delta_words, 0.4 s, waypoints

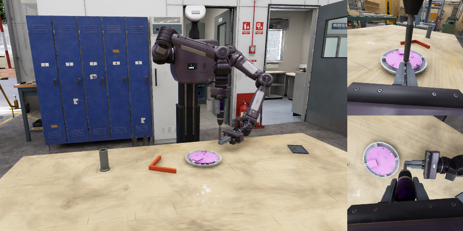R 236 272 1194, 0 100 -1, 75 0 66, 34. L 244 445 1199, -80 16 -58, -59 0 81, 3. Base. Camera 1273, 0 24 97, 100 2 0

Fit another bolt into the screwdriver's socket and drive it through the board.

R right 1 down 4 tipaway 0 close 34 L up 1 tipaway 0 close 3 B500500500
